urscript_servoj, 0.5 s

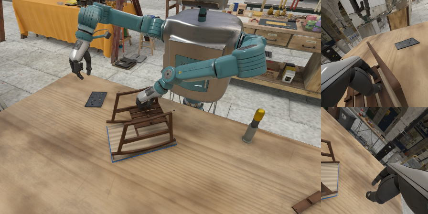R joints 138 69 -113 109 83 -68 41, 540 -350 287, 0 0 -100, 100 0 0, 12, tips 15 28 124, 15 66 125, 7 43 74. L joints 114 6 -116 105 59 -34 84, 435 -125 122, -17 -21 -96, -75 66 -1, 10, tips 15 -30 124, 15 -66 125, 7 -44 71. Torso joints 230. Base. Camera 989 238 678, -68 -34 -65, -46 89 1
servoj([2.4170, 1.2066, -1.9694, 1.8973, 1.4418, -1.1955, 0.7146]) # right
rq_move(224) # right
set_thumb([0.015, 0.028, 0.124]) # right
set_index([0.015, 0.066, 0.125]) # right
set_middle([0.007, 0.043, 0.074]) # right
servoj([1.9961, 0.1134, -2.0178, 1.8320, 1.0290, -0.5988, 1.4722]) # left
rq_move(228) # left
set_thumb([0.015, -0.030, 0.124]) # left
set_index([0.015, -0.066, 0.125]) # left
set_middle([0.007, -0.044, 0.071]) # left
set_torso([0.230])
set_base([0.000, 0.000, 0.0000])

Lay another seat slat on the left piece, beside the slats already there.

servoj([2.4172, 1.2072, -1.9695, 1.8987, 1.4402, -1.1953, 0.7159]) # right
set_middle([0.007, 0.044, 0.073]) # right
servoj([2.0170, 0.1183, -2.0094, 1.8406, 1.0569, -0.6014, 1.4606]) # left
rq_move(221) # left
set_thumb([0.015, -0.027, 0.125]) # left
set_index([0.015, -0.065, 0.125]) # left
set_middle([0.006, -0.043, 0.074]) # left
